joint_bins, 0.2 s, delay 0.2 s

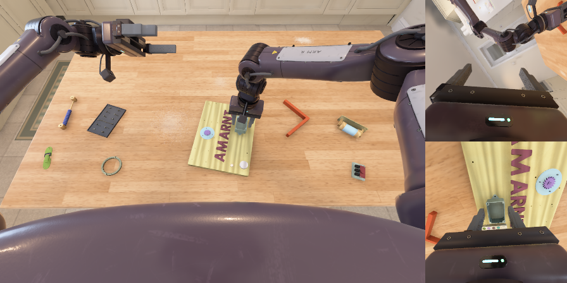R joints 89 20 -118 77 -62 5 -20, 529 -113 63, 0 0 -100, 20 98 0, 53. L joints 63 51 -61 77 -42 71 100, 552 121 387, -13 -99 9, 59 -15 -79, 110. Torso joints 751. Base. Head 0 62. Camera 121 1 683, 47 0 -89, 0 -100 0

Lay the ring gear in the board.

128 128 128 128 128 128 128 122 136 135 115 131 123 127 121 254 128 128 128 128 128 128
